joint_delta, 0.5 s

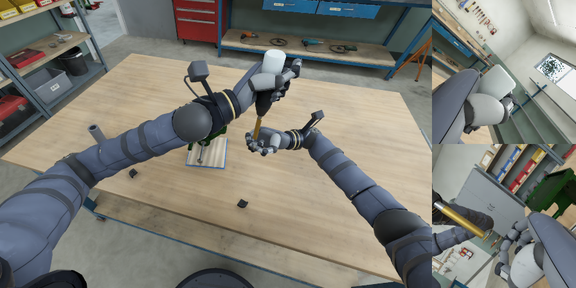R joints 43 27 -48 67 144 -85 -6, 463 -50 221, -84 54 9, 55 83 9, 0, tips 18 38 106, 19 51 108, 7 45 62, -10 43 56, -22 41 51. L joints 53 26 -58 123 9 -29 134, 464 -114 442, -7 -99 8, -98 5 -19, 0, tips 37 -65 102, 20 -35 73, 5 -33 73, -9 -28 70, -20 -28 68. Torso joints 690. Base. Head 7 50. Camera 127 9 637, 64 8 -77, 12 -99 0

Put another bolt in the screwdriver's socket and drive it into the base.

R446500560545486549594501t502514492i503486489m500500500r500500500l500500500 L507503497501507497499500t498491494i501491477m499488482r498486480l498489480 B500500500
